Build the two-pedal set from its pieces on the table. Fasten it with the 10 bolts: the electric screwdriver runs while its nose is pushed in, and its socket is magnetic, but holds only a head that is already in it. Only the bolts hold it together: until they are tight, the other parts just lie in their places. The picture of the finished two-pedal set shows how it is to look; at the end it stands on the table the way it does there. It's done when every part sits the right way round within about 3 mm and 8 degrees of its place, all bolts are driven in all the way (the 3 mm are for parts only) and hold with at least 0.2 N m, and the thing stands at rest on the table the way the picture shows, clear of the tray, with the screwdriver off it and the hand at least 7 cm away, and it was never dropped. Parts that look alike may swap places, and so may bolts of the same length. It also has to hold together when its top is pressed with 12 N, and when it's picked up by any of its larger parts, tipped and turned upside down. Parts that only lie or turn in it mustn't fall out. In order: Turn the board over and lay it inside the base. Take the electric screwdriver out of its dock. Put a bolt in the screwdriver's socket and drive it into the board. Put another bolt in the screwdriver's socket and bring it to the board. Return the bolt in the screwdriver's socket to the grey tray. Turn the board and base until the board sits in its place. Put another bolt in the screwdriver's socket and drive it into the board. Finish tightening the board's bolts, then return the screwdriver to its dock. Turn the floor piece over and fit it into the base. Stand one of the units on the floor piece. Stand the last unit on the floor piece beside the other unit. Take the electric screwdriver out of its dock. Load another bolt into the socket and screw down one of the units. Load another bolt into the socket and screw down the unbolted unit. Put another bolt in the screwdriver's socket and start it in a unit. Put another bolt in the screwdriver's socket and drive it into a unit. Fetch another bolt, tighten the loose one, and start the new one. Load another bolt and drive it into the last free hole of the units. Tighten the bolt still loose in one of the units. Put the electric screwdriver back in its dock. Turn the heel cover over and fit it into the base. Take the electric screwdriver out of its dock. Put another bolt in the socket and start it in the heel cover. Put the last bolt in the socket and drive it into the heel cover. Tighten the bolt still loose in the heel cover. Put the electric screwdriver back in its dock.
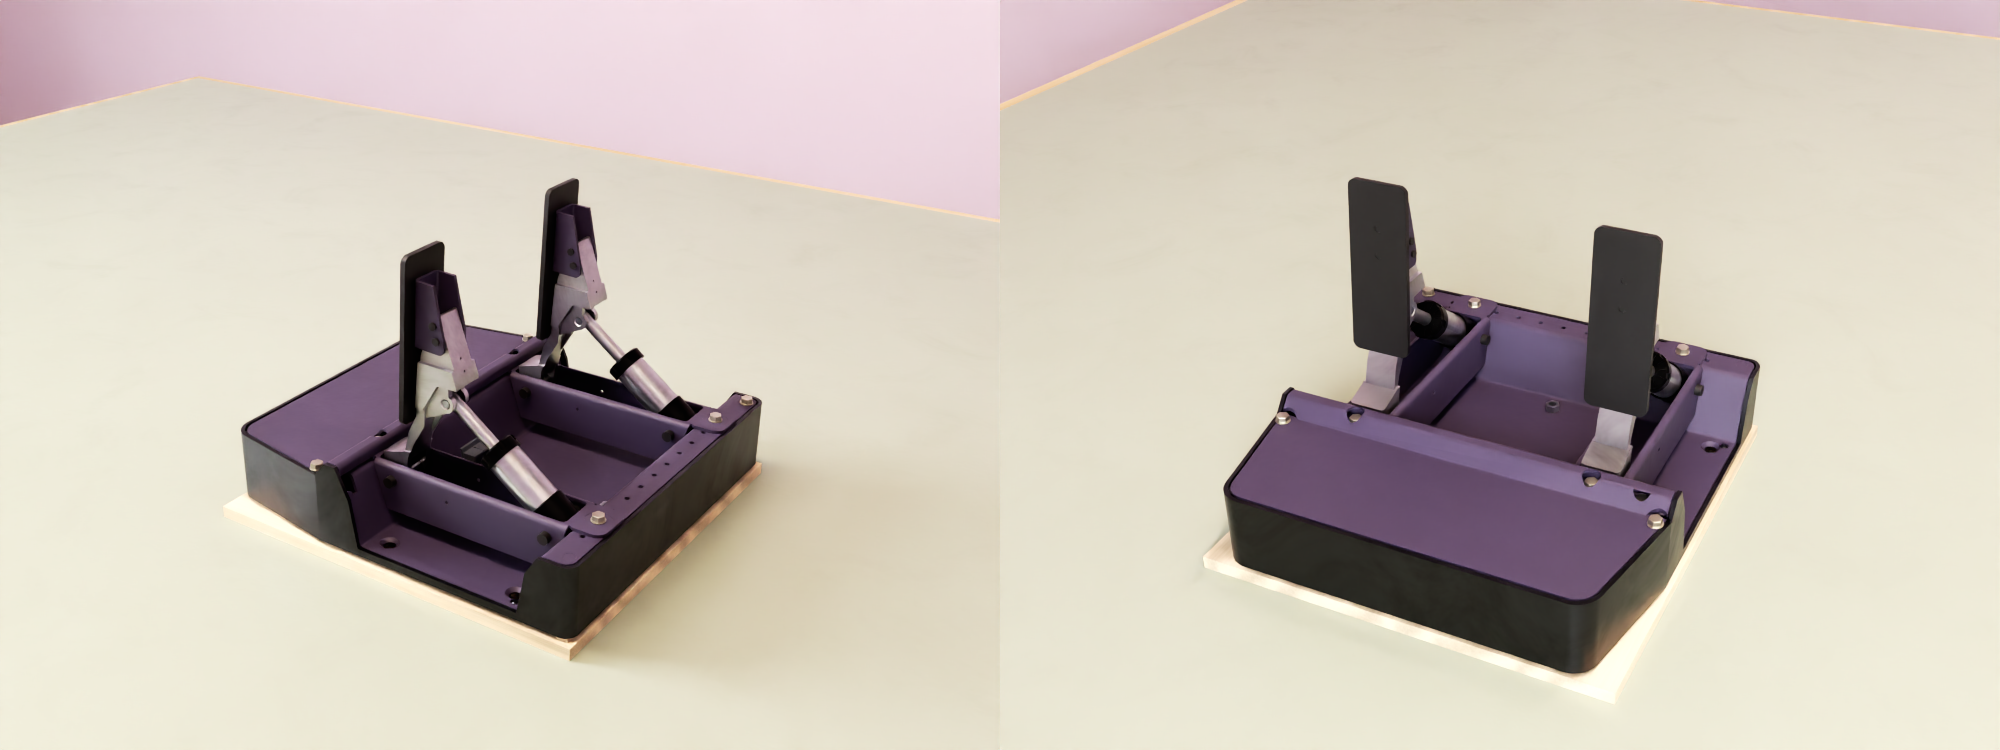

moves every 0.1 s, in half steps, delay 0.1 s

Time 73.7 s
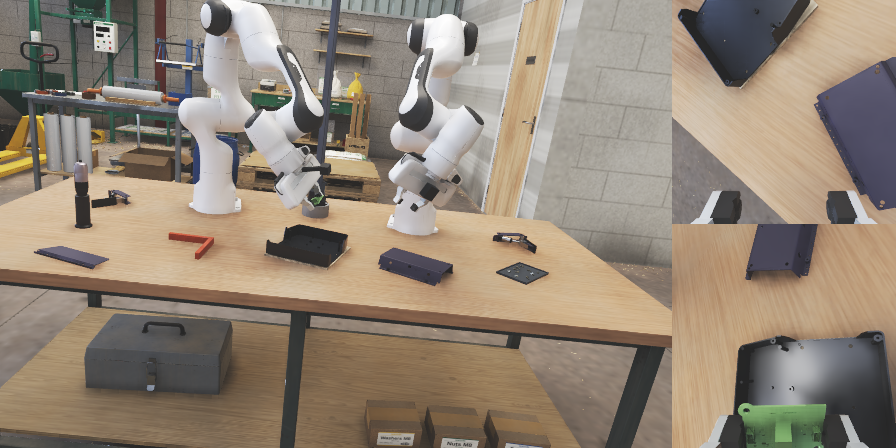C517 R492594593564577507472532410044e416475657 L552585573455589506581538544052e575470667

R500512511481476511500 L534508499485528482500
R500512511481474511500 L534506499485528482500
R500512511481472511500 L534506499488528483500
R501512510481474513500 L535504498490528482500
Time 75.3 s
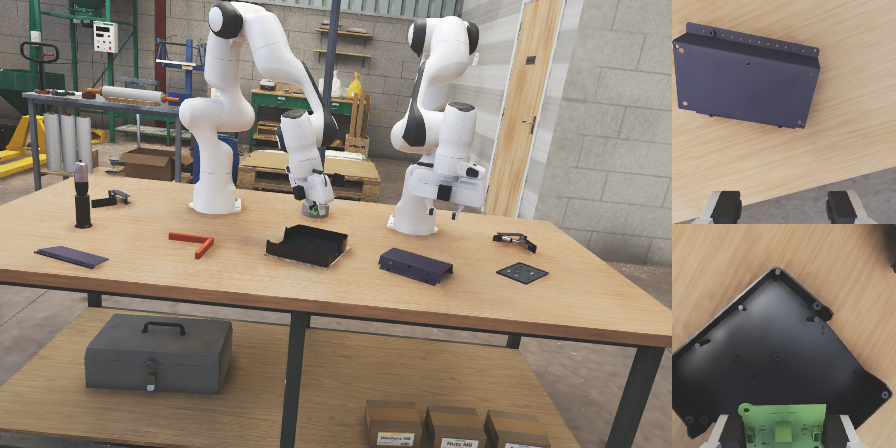C517 R492604601531595504549488414044e421476657 L577589572500600500594500465052e576470668

R499512509491470511500
R499510509492470513500
R501510508492470513500
R501512508493468511500
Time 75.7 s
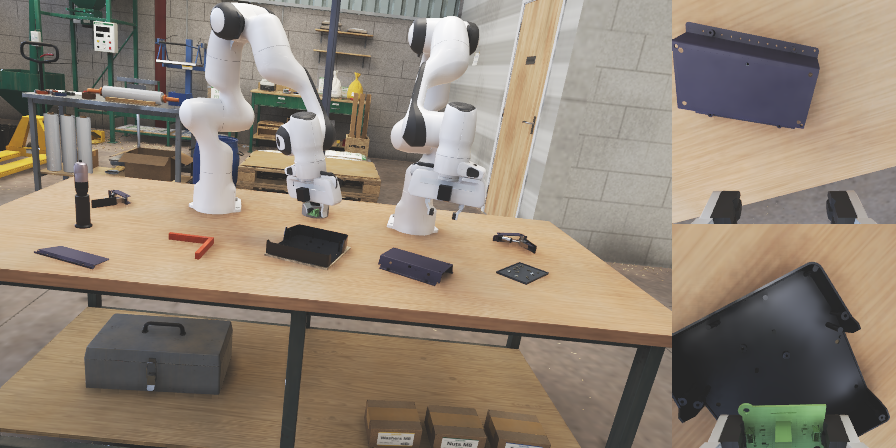C517 R492607604519598503571488430044e423476657 L577589572500600500594500466052e576470668

R499514509494468513500
R500512511496468512500
R501512510496470512500
R501514508497472510500
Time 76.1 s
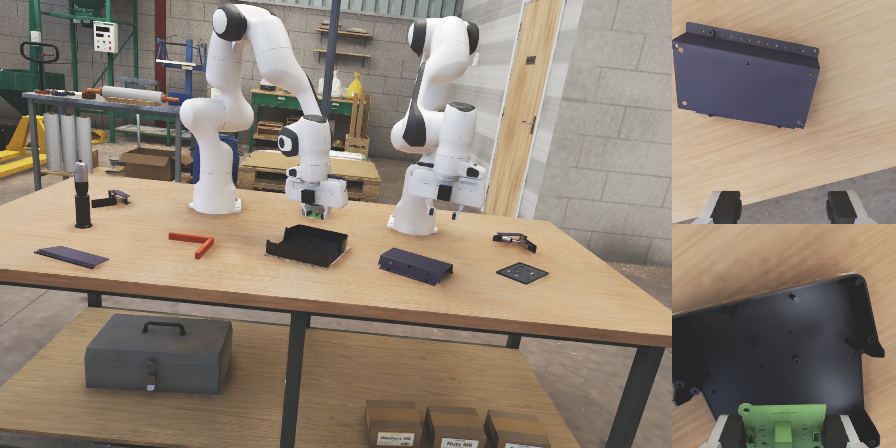C517 R492609606510600502586492450044e425477656 L577589572500600500594500466052e576470668

R501516508497476510500
R499514504498484507500
R501512504499490504500
hold
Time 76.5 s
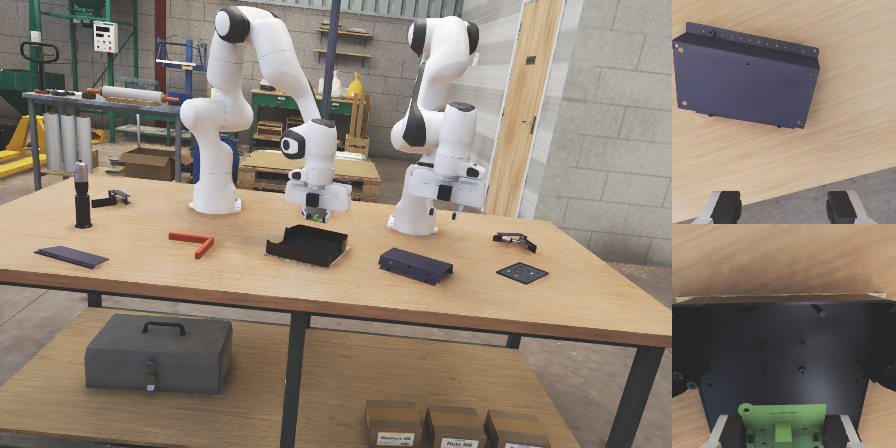C517 R492612607503600501594497465044e427479655 L577589572500600500594500466052e576470668

R501502502
hold
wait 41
R500502500
R502506499498500501500
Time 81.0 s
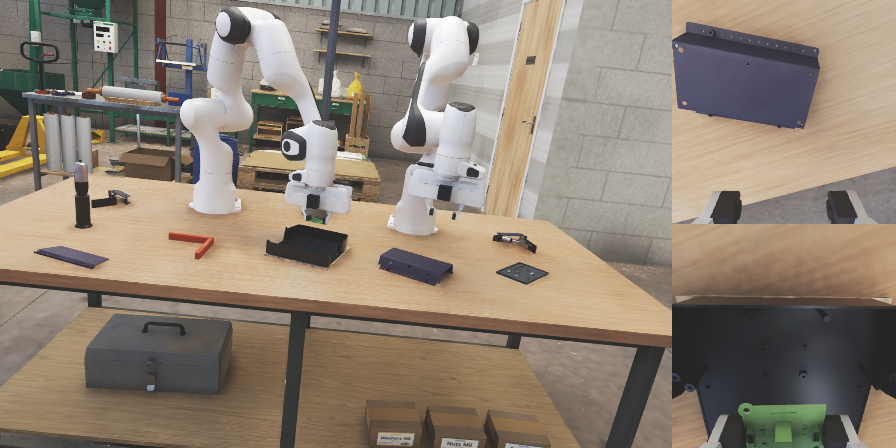C517 R492613608502600501595498468044e427479654 L577589572500600500594500466052e576470668

R502514499
R500522500499502503500
R499532498
R501540497498502501500
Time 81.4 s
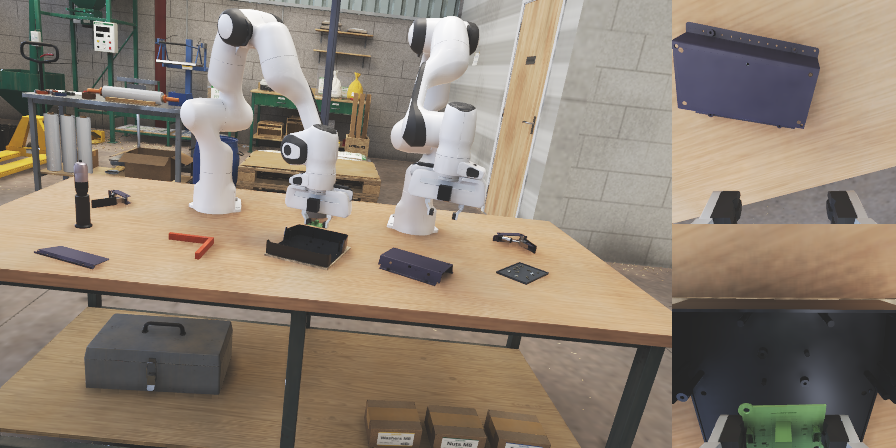C517 R493617608501600500594499467044e429480653 L577589572500600500594500466052e576470668

R500544500
R500542500
R499536498e526520489
R500528500
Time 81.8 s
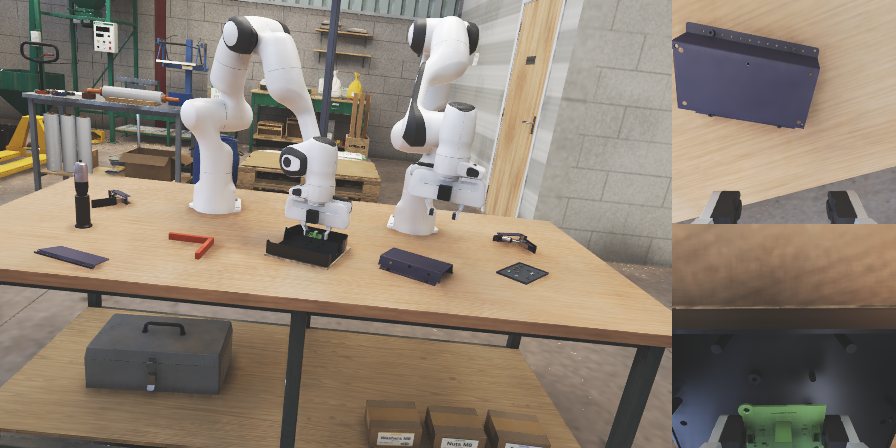C517 R493626607500600499594499467044e434485648 L577589572500600500594500466052e576470668

R501520502
R498516501
R500510500
R501506502
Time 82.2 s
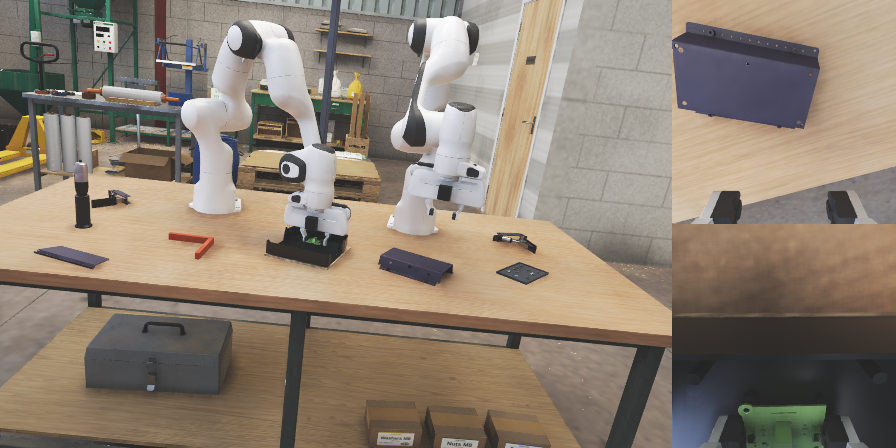C517 R493630607501600499594499467044e438488647 L577589572500600500594500466052e576470668

R501506502
hold
hold
hold
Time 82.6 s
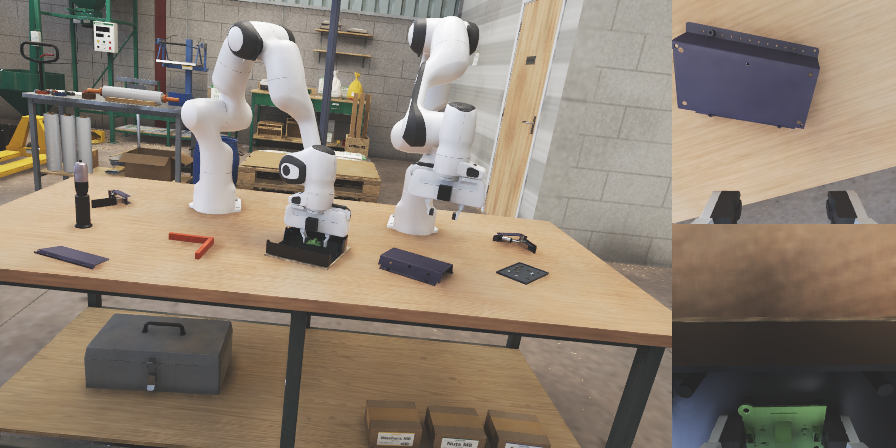C517 R493631608501600499594499467044e438489646 L577589572500600500594500466052e576470668

R500502500
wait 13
R500502500500500500516
hold
hold
hold
hold
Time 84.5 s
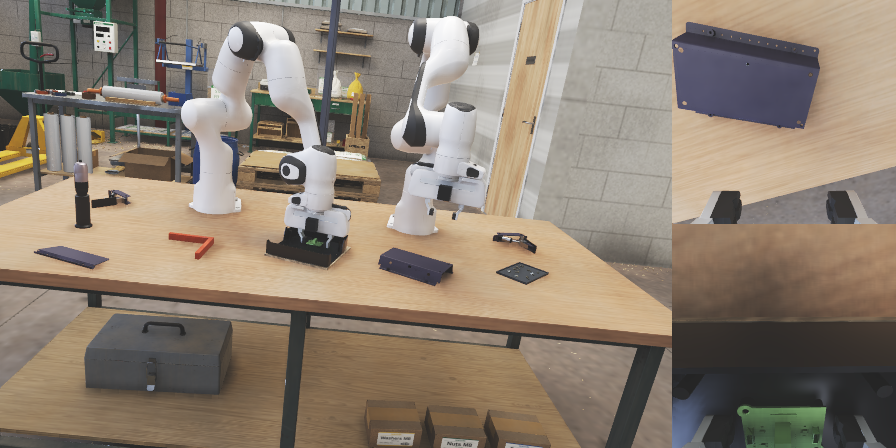C517 R493631608501600499594499467060e438489646 L577589572500600500594500466052e576470668

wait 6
R500498500
R500494500
R499484498
R499472498
R500454500
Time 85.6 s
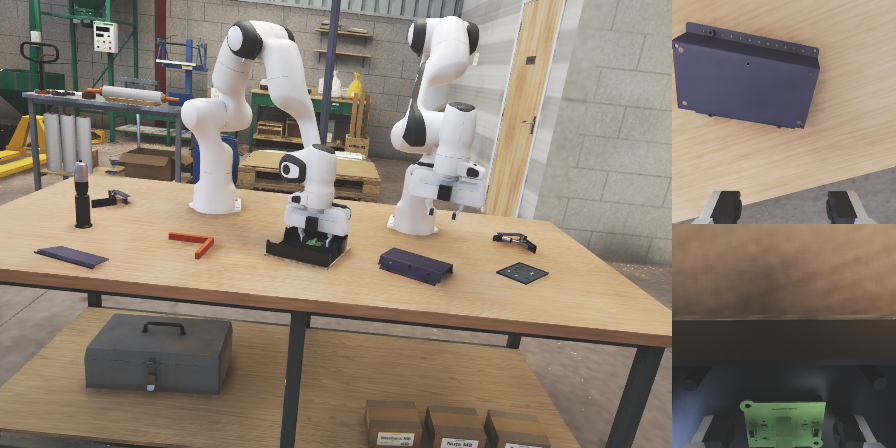C517 R493630607501600499594499467060e437488647 L577589572500600500594500466052e576470668

R501442502
R501438502
R501444502501500502500
R500458500
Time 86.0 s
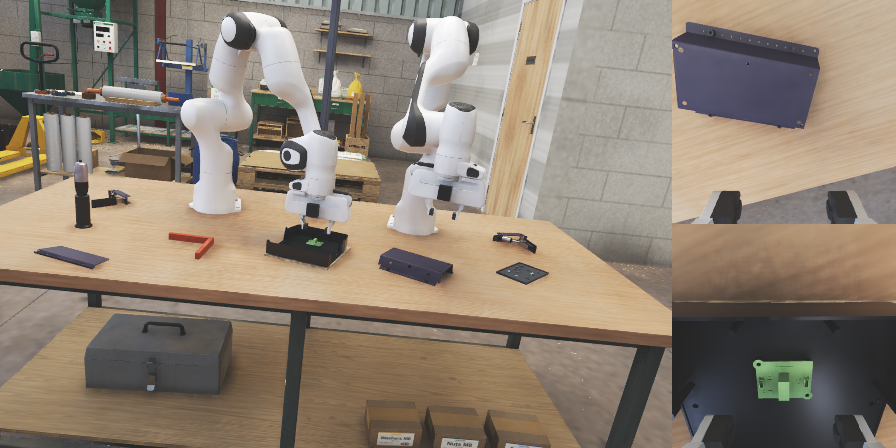C517 R493620608501600499594499467060e431482652 L577589572500600500594500466052e576470668

R499476498
R499490498
hold
hold
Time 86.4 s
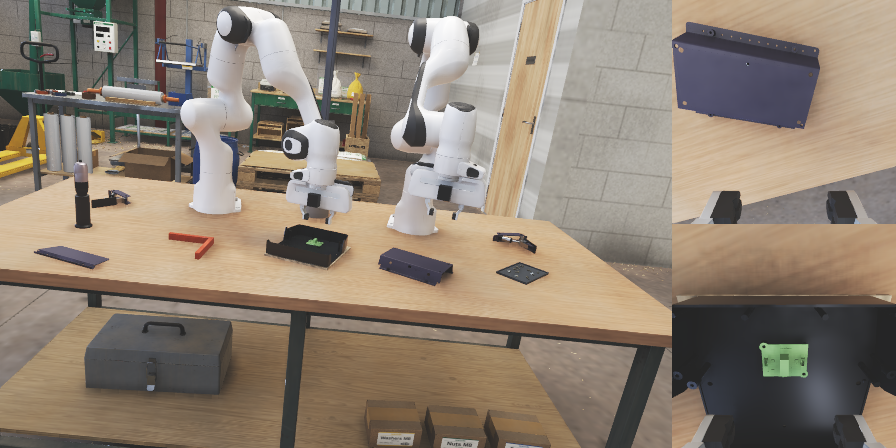C517 R493612608500600499594499467060e428479656 L577589572500600500594500466052e576470668

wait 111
L502500499500500500460
R490498497500506500500 L510502503500494500460
R478494491500512500500 L520504510500486500460
R456490483500522500500 L536510519500472500468
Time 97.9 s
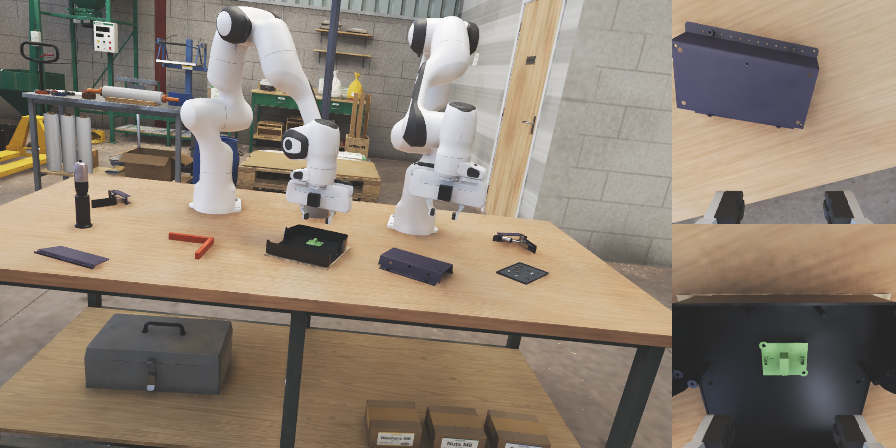C517 R492612607500600499594500465060e427479656 L577589572500600500594500467041e577470668

R435486478500534500500 L553516526500458500500
R416484472500542500500 L573520532500446500500
R406480467502548499500 L584522534500440500500
R400480467502550499500 L589524537502436499500
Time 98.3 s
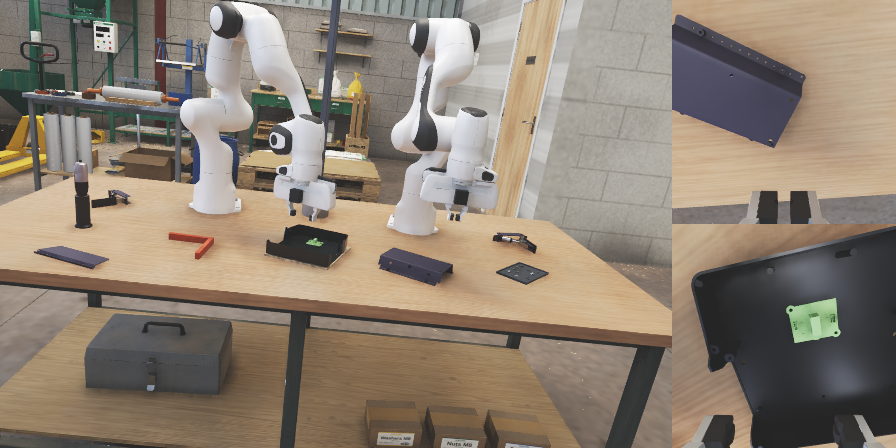C517 R479609603500600499583499445060e421475658 L588592577500600499600500496008e578469670

R401478471500550500500 L590524539502436499500
R401478477501550502500 L589522537500438500500
R402476481501550502500 L588520535499438498500
R400478482500550500500 L588522535499438498500
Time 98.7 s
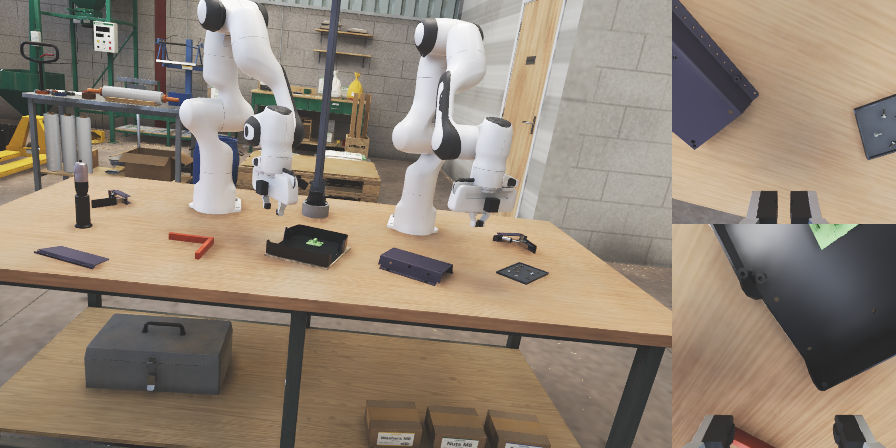C517 R458605596501600499557499418060e411472664 L608597585499600500591501542008e581470669

R399482482500548500500 L589522537500438500500
R395482486503548501500 L589522537500438500500
R394480488503550501500 L586520536499438498500
R394480488501550502500 L578520534501442497500
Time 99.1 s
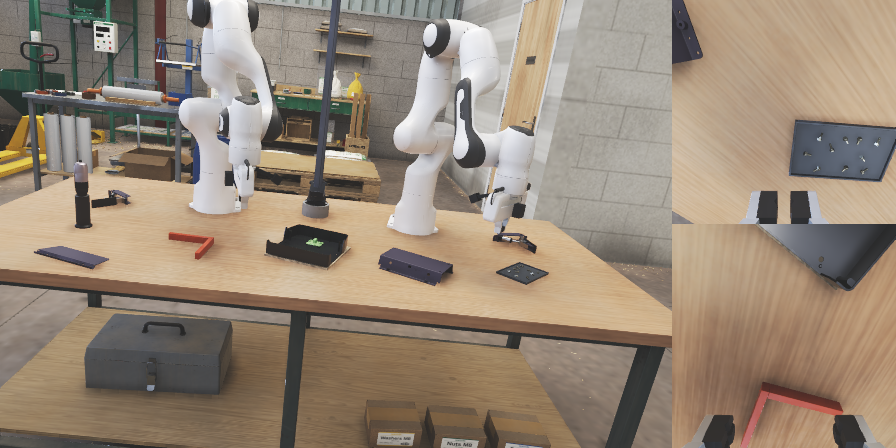C517 R436600593501600499523499403060e403470670 L627602593499600499561501579008e587470667

R396482492501550502500 L568516531502450499500
R398482493501550502500 L550514523500464500500
R399480495501550502500 L532508514499478498500
R397478496500548500500 L515504507499490498500
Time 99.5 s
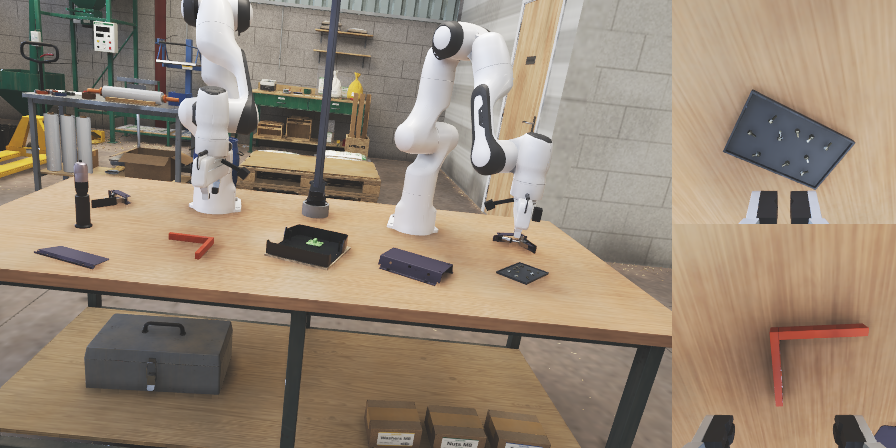C517 R414596591501600500485500401060e396469677 L641605600500600500528500596008e592472664

R394476499500550500500
R396476500501550502500 L500500500500500500500
R399478501501550502500
R398478504501550502500
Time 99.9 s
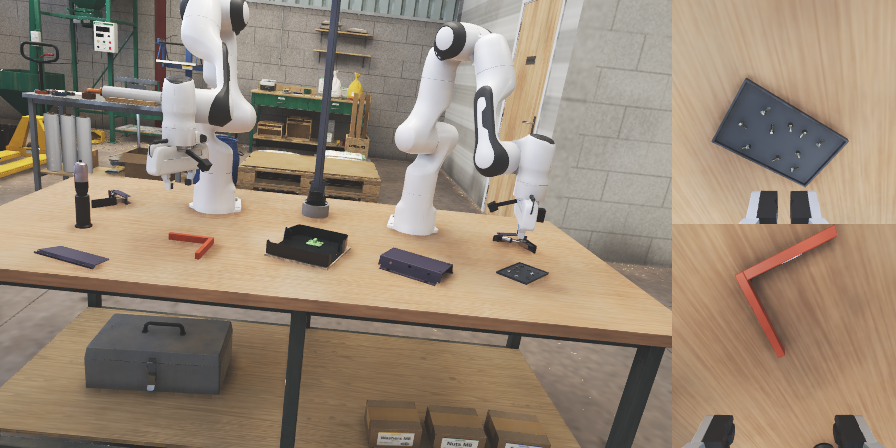C517 R392591590501600499450500413060e393469683 L643606601500600499523501597008e593472663

R397476508501550502500
R398474510501550502500
R398474512501548502500
R397478515501548502500
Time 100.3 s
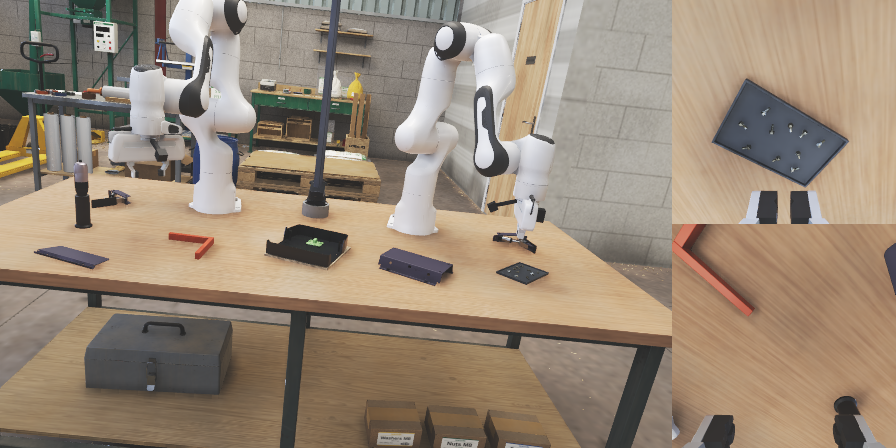C517 R370586592501600499421500438060e392469687 L643606601500600500523500597008e593472663

R395478515501550502500
R397480519501550502500
R399480520501550502500
R402480523501550502500
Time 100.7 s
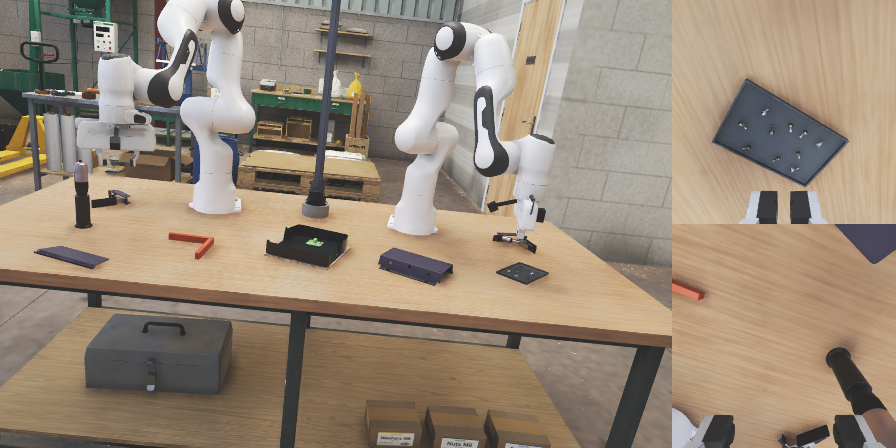C517 R348582595500600500404500471060e391469687 L643606601500600500523500597008e593472663

R403480525501550502500
R409480525501544502500
R419484524501538502500
R441488518500528500500
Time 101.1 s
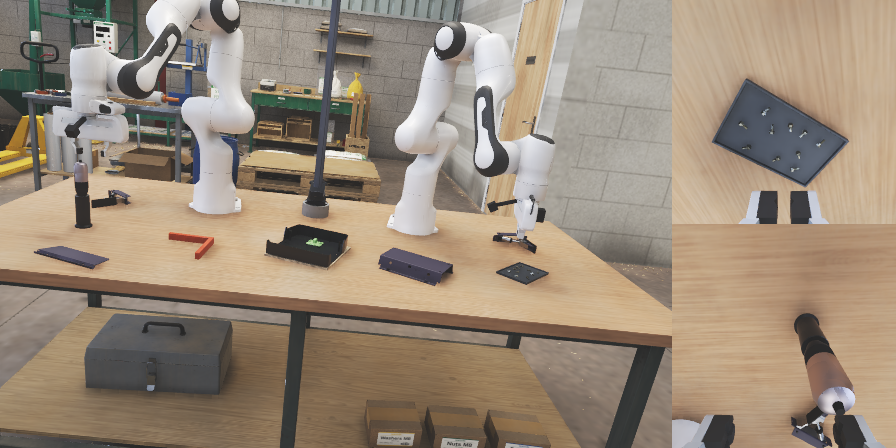C517 R327578601500600500400500507060e389469684 L643606601500600500523500597008e593472663

R463492511500520500500
R482496504
hold
hold
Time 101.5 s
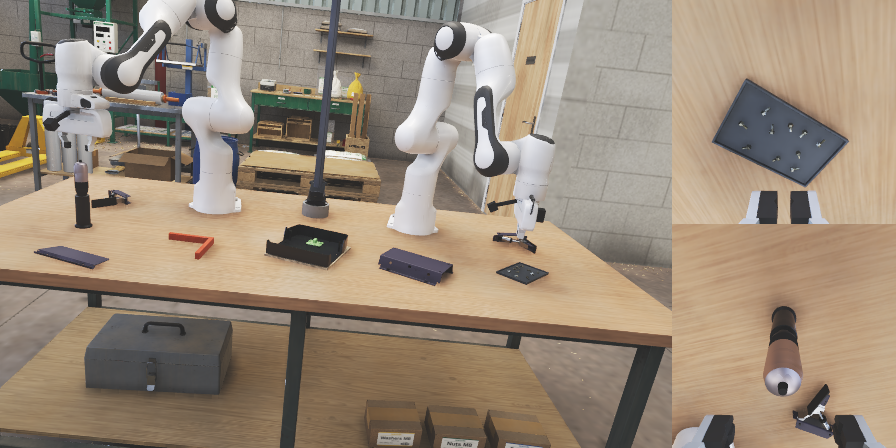C517 R318576603500600500403500523060e388469682 L643606601500600500523500597008e593472663

hold
hold
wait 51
R500504500
R501508502
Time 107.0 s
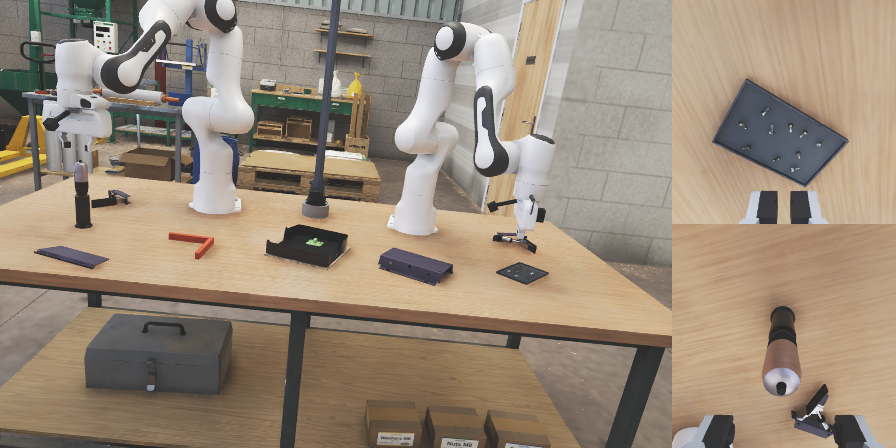C517 R318576603500600500403500523060e388469682 L643606601500600500523500597008e593472663

R503520503
R504530505
R505542507
R503546508
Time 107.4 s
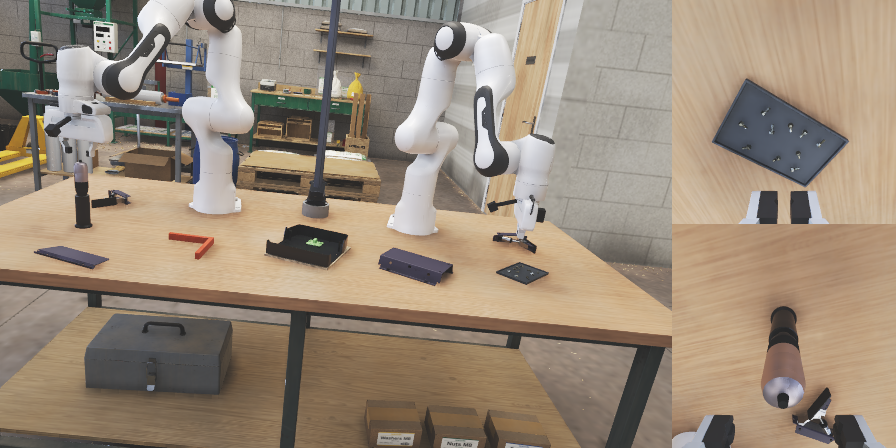C517 R319581604500600500403500523060e388469680 L643606601500600500523500597008e593472663

R501548504
R501546502
R500540500
R500530500
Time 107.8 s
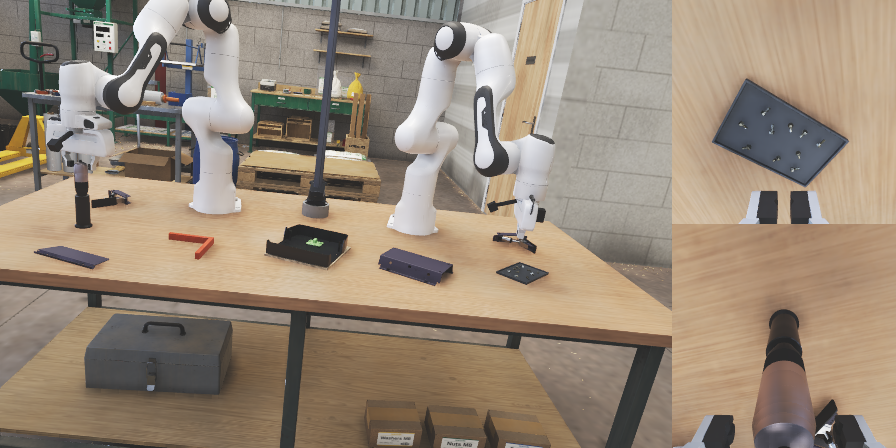C517 R319591605500600500403500523060e385470674 L643606601500600500523500597008e593472663

R500520500
R500512500
hold
hold
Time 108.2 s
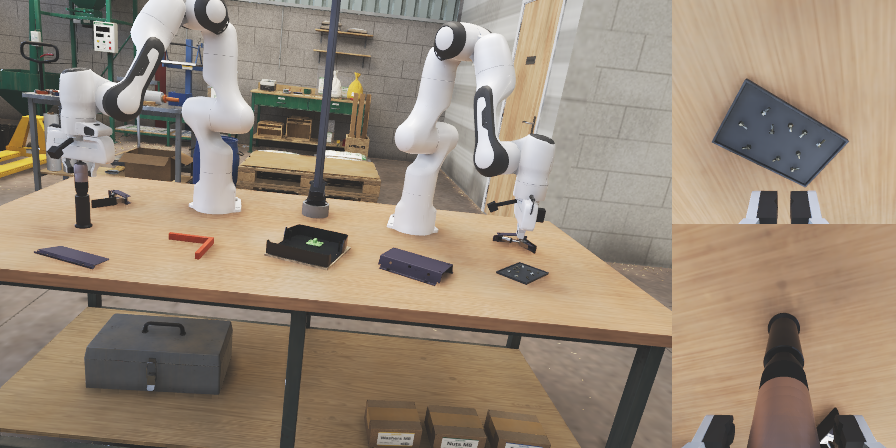C517 R319595605500600500403500523060e384471670 L643606601500600500523500597008e593472663

hold
R499500498500500500497
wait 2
R500500500500500500497
R500500500500500500497
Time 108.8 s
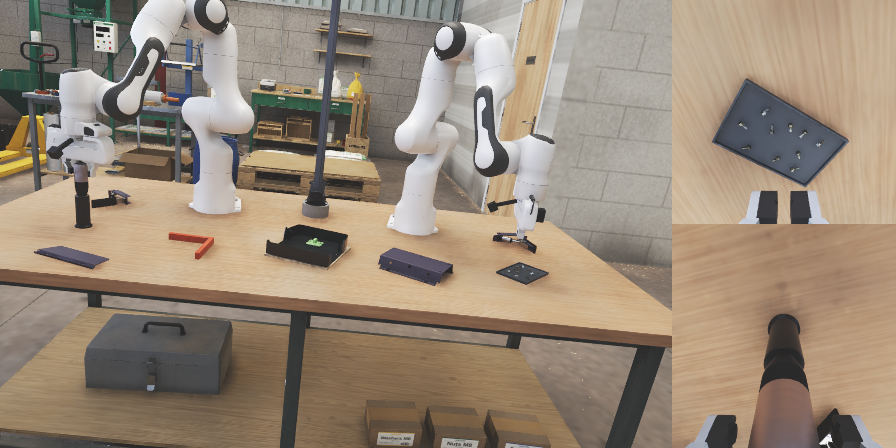C517 R319595604500600500403500523057e384471669 L643606601500600500523500597008e593472663

R500500500500500500497
R500500500500500500497
R500500500500500500497
R500500500500500500497
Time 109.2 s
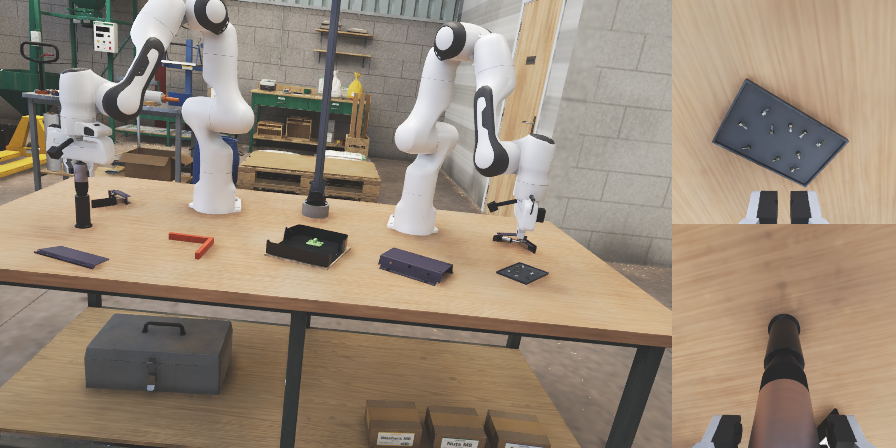C517 R319595604500600500403500523051e384471669 L643606601500600500523500597008e593472663

R500500500500500500497
R500500500500500500497
R500500500500500500497
R500500500500500500497
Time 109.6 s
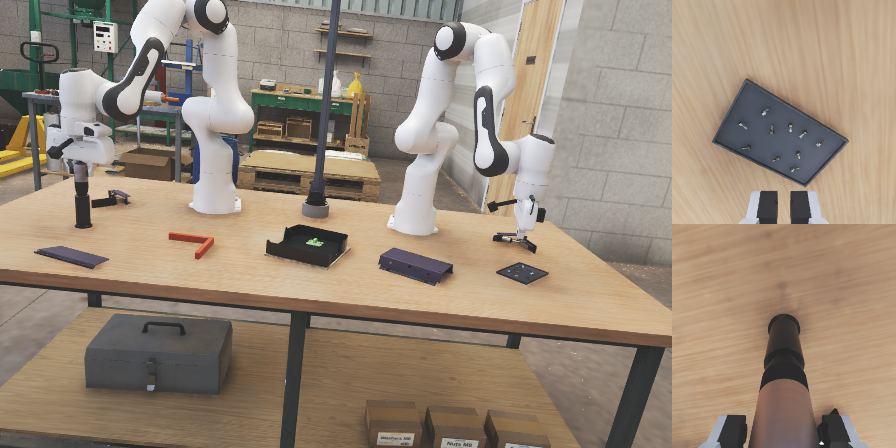C517 R319595604500600500403500523045e384471669 L643606601500600500523500597008e593472663

R500500500500500500497
R500500500500500500497
R500500500500500500497
R500500500500500500497
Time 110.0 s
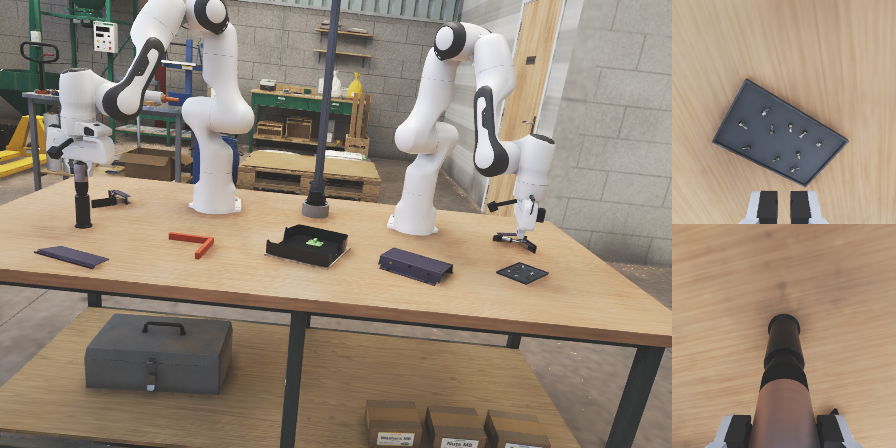C517 R319595604500600500403500523039e384471669 L643606601500600500523500597008e593472663

R500500500500500500497
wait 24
R500500500500500500490 L499502498500498500500
R500500500500500500490 L500508494500494500500
R500498500500500500490 L500516487500488500500
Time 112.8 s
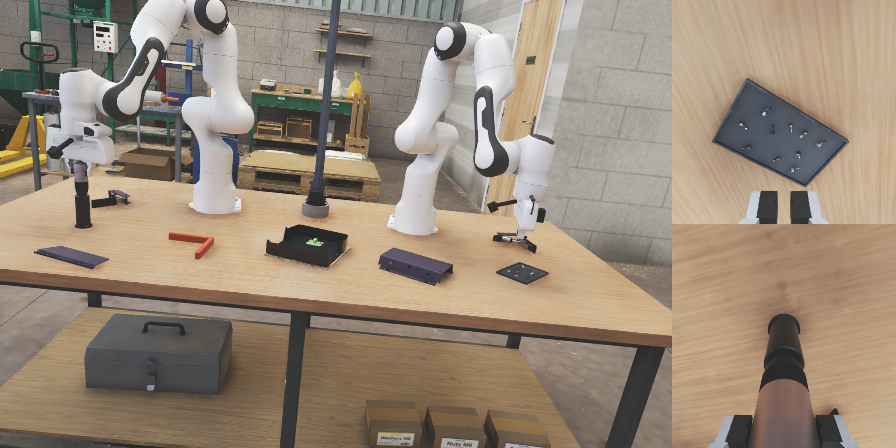C517 R319595604500600500403500523037e384471669 L643606600500600500522500598008e593472663

R502496499 L502530480500476500500e526514472
R502492499 L503542473500466500500
R502482499 L503556467500458500500
R500470500 L502564463500454500500
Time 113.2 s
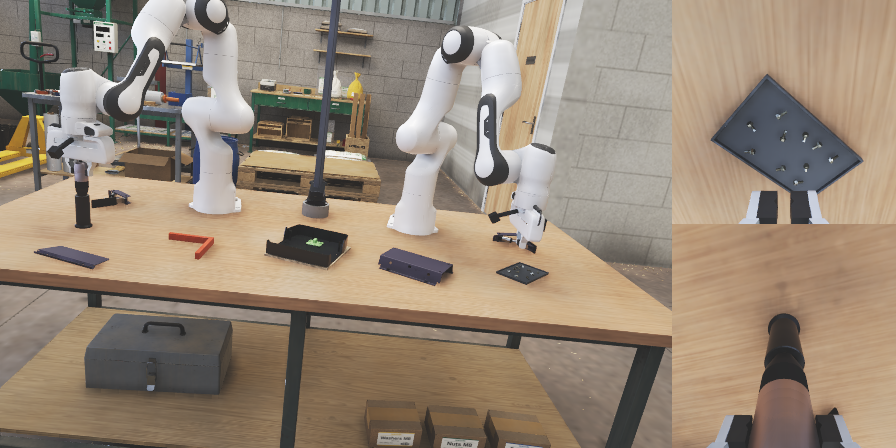C517 R319594604500600500403500522037e384471670 L643613595500600500502500600008e598475657

R499450498 L501562468500458500500
R499434498 L502552476500466500500
R499420498 L501534485497480499500
R500416500 L502522493497490499500
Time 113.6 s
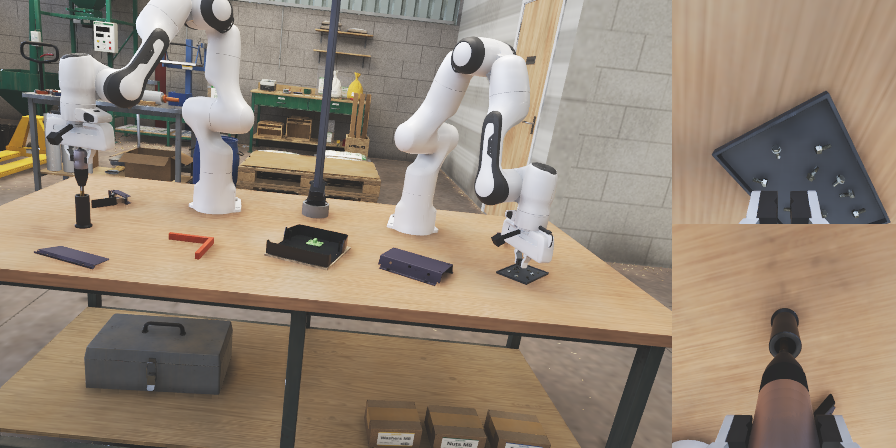C517 R319583604500600500403500523037e387470677 L644626589500600501474499596008e605483645

R500422500e512500553
R500436500 L499504498500498500500
R501456502
R500470500
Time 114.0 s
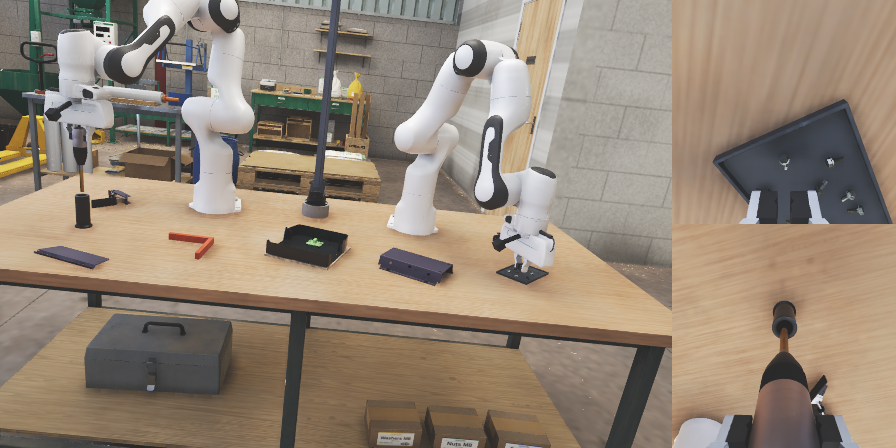C517 R319568604500600500403500523037e389469688 L644627588500600500470500595008e606485642

hold
hold
R500498500
hold
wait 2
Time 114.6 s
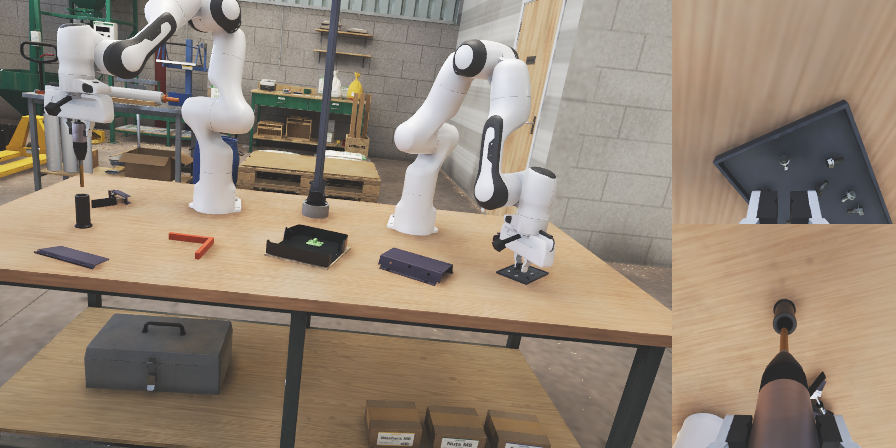C517 R319566605500600500403500523037e390469690 L644627589500600500470500595008e606485642

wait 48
L500502500500498500500
L501504502500494500500
L499510503500492500500
L498514501500488500500
L500516500501488502500
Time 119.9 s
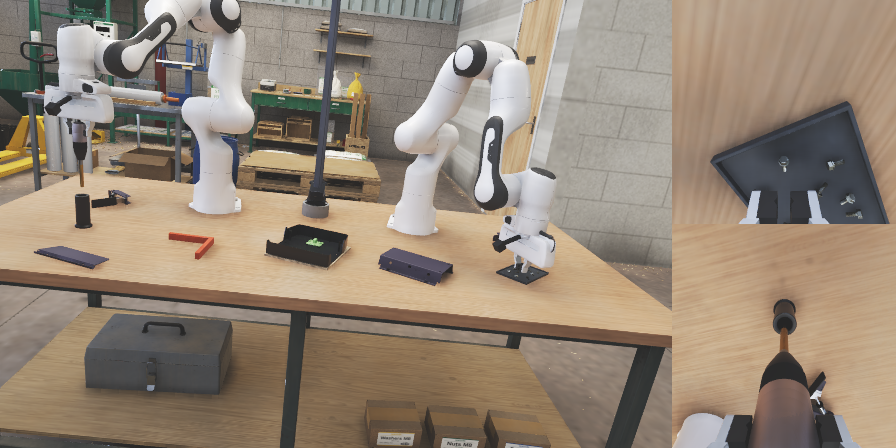C517 R319566605500600500403500523037e390469690 L644628589500600500467501594008e606485641

L501514502500492500500
L501512502500496500500
L497508499
L500506500
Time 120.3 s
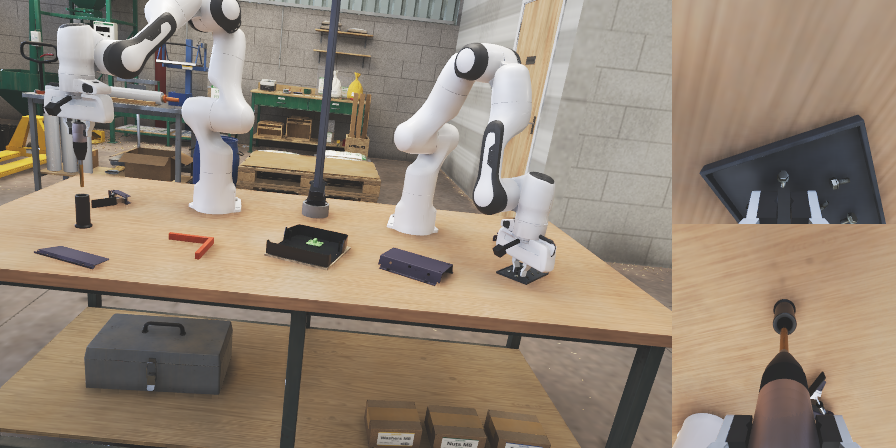C517 R319566605500600500403500523037e390469690 L644631589500600500461500592008e607487639

L498506501
hold
L499502498
hold
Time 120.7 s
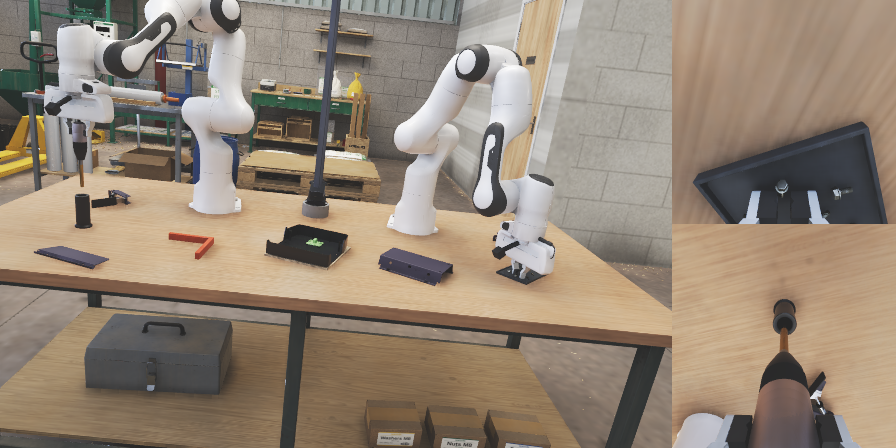C517 R319566605500600500403500523037e390469690 L644633589500600500461500592008e608488638

L500502500
hold
hold
L502500499500500500497
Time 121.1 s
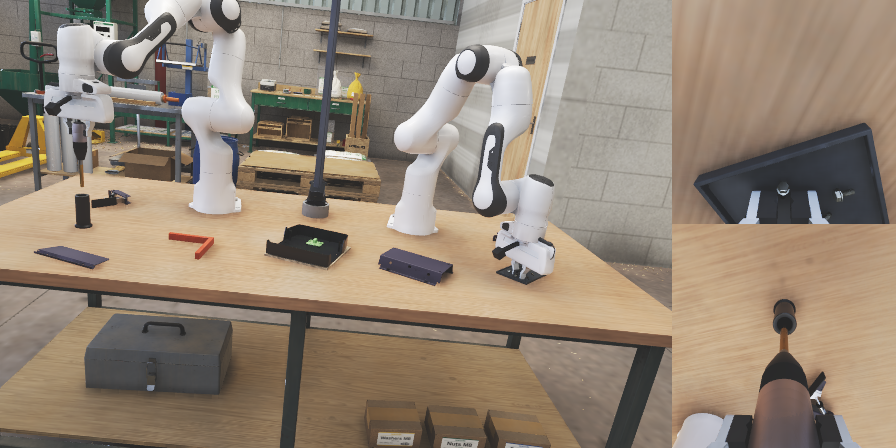C517 R319566605500600500403500523037e390469690 L644633589500600500461500592008e608488638

hold
L500500500
hold
hold
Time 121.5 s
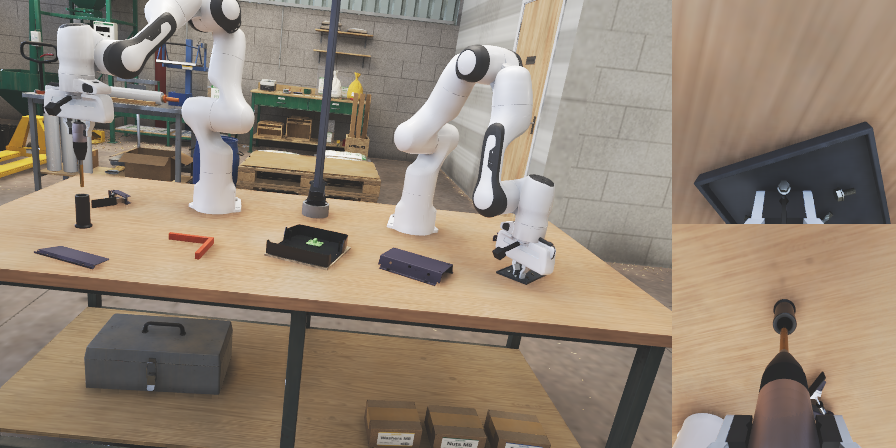C517 R319566605500600500403500523037e390469690 L644633589500600500461500592003e608488638

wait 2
L500498500
L500496500
L500492500
L499488498
L499482498
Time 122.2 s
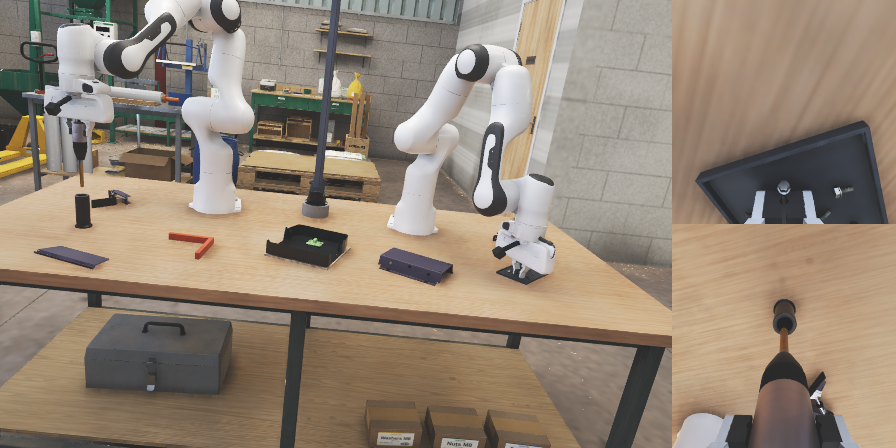C517 R319566605500600500403500523037e390469690 L644632589500600500461500592003e608487639

L500482500
L501486502
L500490500
hold
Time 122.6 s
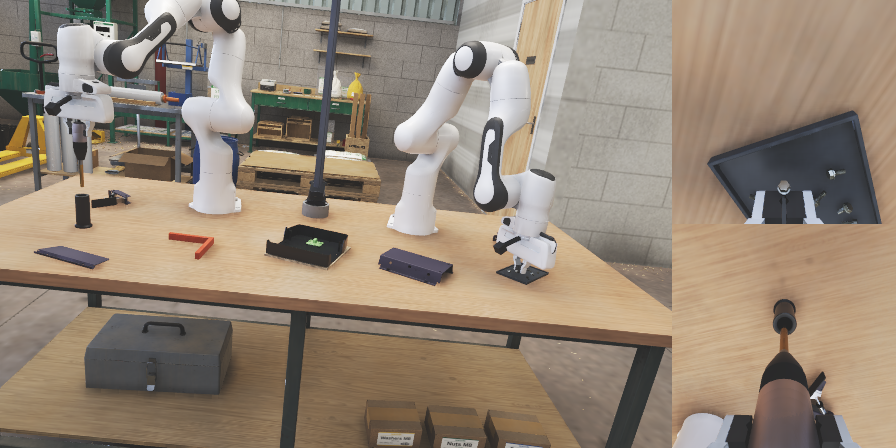C517 R319566605500600500403500523037e390469690 L644629589500600500461500592003e606485641

hold
hold
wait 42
R509498497 L492494501501502502500
R521496493499500498500 L481484500501504504500
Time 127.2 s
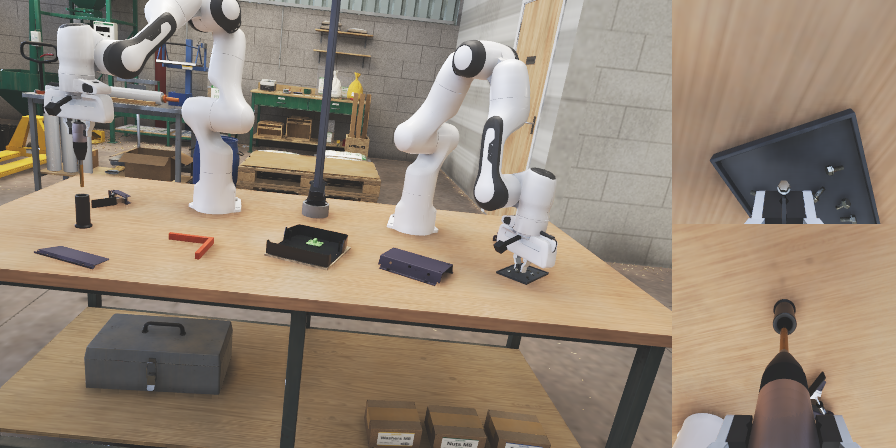C517 R319566605500600500403500523037e390469690 L644628589500600500461500592003e606485641

R540494486499500496500 L463474498502506506500
R557494482497500492500 L446468498501508510500
R575492478499500492500 L431462496503512514500
R583488476499500490500 L420458496504516518500
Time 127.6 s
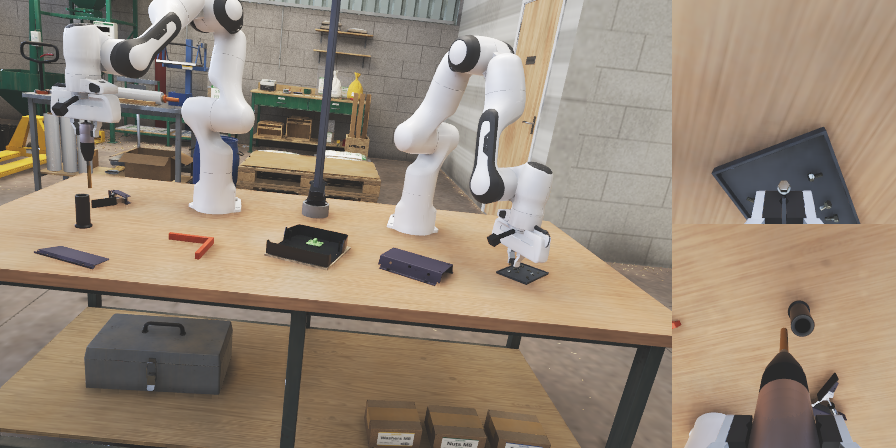C517 R327565602503600499403503523037e391470693 L636623589495600501465498594003e602481645

R584488475499500490500 L411456495503518520500
R583488476499500490500 L409458495503518520500
R583490477497500491500 L408462496501518521500
R584490479497498491500 L407464494501518521500
